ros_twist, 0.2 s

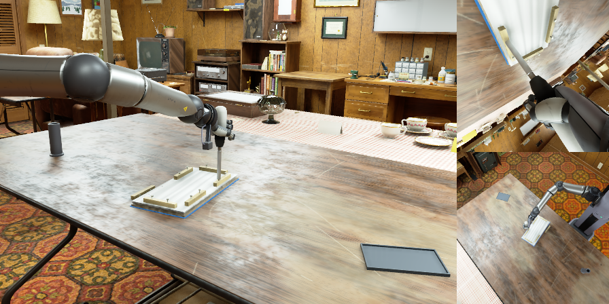R 659 -431 161, 83 -52 -22, 42 83 -38, 0, tips 30 55 85, 16 30 60, 5 28 62, -8 28 60. Base. Camera -295 -1114 438, 77 58 -27, 60 -80 1

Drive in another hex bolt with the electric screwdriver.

twist: {linear: {x: -0.002, y: -0.002, z: -0.004}, angular: {x: 0.00, y: 0.00, z: 0.00}}
gripper: {position: 0.000}
thumb: {thumb_x: 0.000, thumb_y: 0.000, thumb_z: 0.000}
index: {index_x: 0.000, index_y: 0.000, index_z: 0.000}
middle: {middle_x: 0.000, middle_y: 0.000, middle_z: 0.000}
ring: {ring_x: 0.000, ring_y: 0.000, ring_z: 0.000}
cmd_vel: {linear: {x: 0.000, y: 0.000}, angular: {z: 0.00}}
